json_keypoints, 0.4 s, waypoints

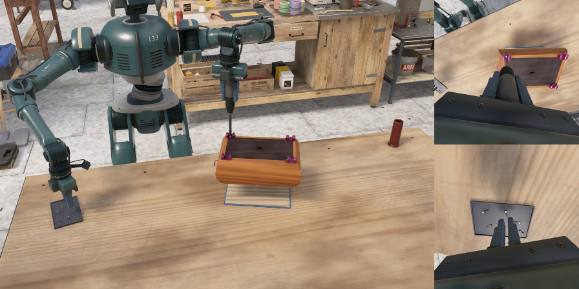R 537 -300 45, 0 0 -100, 86 51 0, 8. L 466 289 352, 1 0 -100, 54 84 0, 32. Base. Camera 1783 12 994, -84 15 -53, 19 98 -3
{"right": {"points": [537.0, -299.8, 165.2, 524.8, -306.8, 45.3, 548.4, -292.7, 45.2]}, "left": {"points": [465.2, 289.7, 472.3, 480.4, 311.3, 352.4, 452.5, 267.4, 352.2]}, "base": [0.0, 0.0, 0.000]}

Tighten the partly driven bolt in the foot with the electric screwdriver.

{"right": {"points": [537.3, -299.4, 165.5, 524.5, -306.8, 45.5, 549.2, -292.0, 45.4]}, "left": {"points": [466.6, 290.4, 466.7, 471.8, 298.7, 346.7, 461.1, 281.8, 346.7]}, "base": [0.0, 0.2, 0.000]}
